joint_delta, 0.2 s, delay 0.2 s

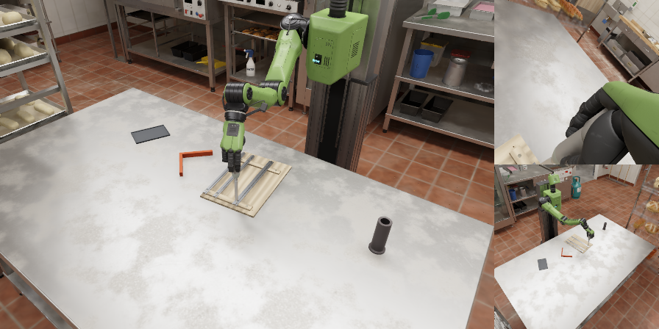R joints 58 -17 60 -82 -18, 709 42 169, 4 -2 -100, 87 49 2, 21, tips 15 20 124, 24 57 125, 6 57 125, -11 43 57. Torso joints 613. Base. Camera 1403 634 845, -63 -50 -59, -62 79 0

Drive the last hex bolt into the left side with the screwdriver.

R496500503500499485t499520496i498492497m500494497r501500499 B500500500
